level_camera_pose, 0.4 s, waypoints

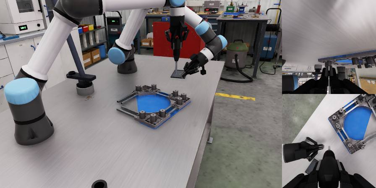R 182 262 1144, 1 100 0, -96 1 -27, 34. L 234 440 1162, -77 59 -22, 28 2 -96, 2. Camera 1283, -2 43 90, 100 4 0
R546565536501600500404501473034 L558610541423559478528502404002

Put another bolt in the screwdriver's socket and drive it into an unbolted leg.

R545565536501600500404501473025 L554610538422558477527499404000
